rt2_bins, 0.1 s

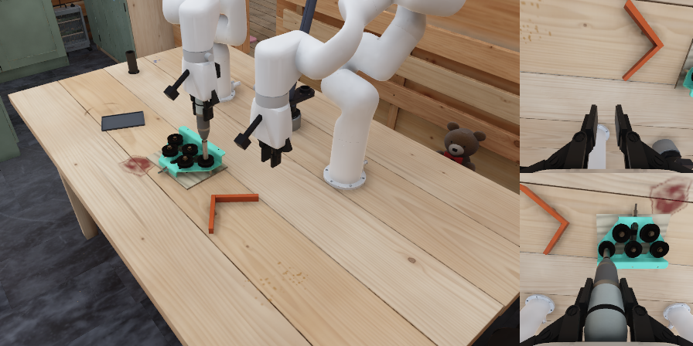R 362 53 217, 1 -1 -100, 9 -100 1, 36. L 329 305 190, -1 0 -100, 9 -100 0, 24. Camera 890 962 810, -49 -61 -62, -78 62 0

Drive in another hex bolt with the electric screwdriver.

0 128 128 127 128 128 128 255 128 128 128 128 128 128 185
